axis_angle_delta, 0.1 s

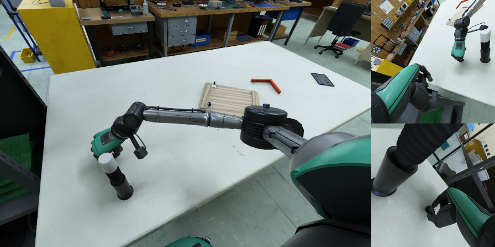R 496 35 26, 23 3 -97, 0 100 3, 2, tips 15 35 124, 16 59 125, 7 45 63, -10 43 56, -22 42 51. L 471 270 263, 1 0 -100, -71 71 -1, 17, tips 17 -24 106, 17 -70 108, 7 -44 74, -10 -40 66, -21 -40 59. Base. Head -27 40. Camera 135 -38 524, 59 -35 -73, -45 -89 6

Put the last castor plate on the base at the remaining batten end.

right position: 0.2 -1.2 0.2; rotation: 0.11 0.85 -0.52 10.6; gripper: 0.0; thumb: 0.1 0.8 -0.2; index: 0.1 -0.7 -0.2; middle: 0.0 0.0 0.0; ring: 0.0 0.0 0.0; little: 0.0 0.0 0.0
left position: 0.0 0.0 0.0; gripper: 1.7; thumb: 0.0 0.0 0.0; index: -0.1 0.0 0.0; middle: 0.0 0.0 -0.1; ring: 0.0 0.0 0.0; little: 0.0 0.0 0.0
head: 0.1 0.0
